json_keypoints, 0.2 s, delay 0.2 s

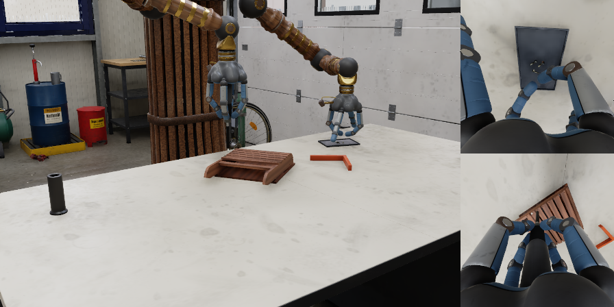R 535 -193 959, 0 -1 -100, 70 71 -1, 23, tips 0 -22 178, 22 -1 178, 0 21 178, -20 0 179. L 516 398 793, 0 0 -100, -89 -45 0, 8, tips 0 14 163, 144 0 159, 0 -14 163, -146 0 158. Base. Camera 1903 -1074 1266, -81 53 -27, 55 84 -2
{"right": {"points": [534.9, -191.7, 1079.1, 519.6, -207.8, 959.2, 549.5, -177.3, 958.9], "thumb": [0.0, -21.7, 178.3], "index": [22.1, -0.6, 178.4], "middle": [0.3, 20.6, 178.3], "ring": [-20.3, -0.1, 178.8]}, "left": {"points": [516.8, 398.3, 913.5, 503.9, 391.5, 793.5, 529.1, 404.2, 793.4], "thumb": [0.0, 14.3, 163.2], "index": [144.5, -0.4, 159.0], "middle": [-0.2, -13.6, 163.1], "ring": [-145.7, -0.1, 157.9]}, "base": [0.0, 0.0, 0.000]}

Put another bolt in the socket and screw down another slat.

{"right": {"points": [535.2, -193.0, 1072.2, 525.0, -203.9, 952.3, 544.8, -183.7, 952.1], "thumb": [-1.0, 9.2, 157.4], "index": [-20.9, 0.4, 145.4], "middle": [-0.4, -21.4, 146.3], "ring": [23.4, -0.4, 143.7]}, "left": {"points": [517.6, 396.8, 881.7, 504.7, 389.4, 761.8, 529.6, 402.8, 761.7], "thumb": [0.0, 14.3, 163.3], "index": [146.2, -0.4, 158.0], "middle": [-0.2, -13.5, 163.1], "ring": [-145.0, -0.1, 158.5]}}
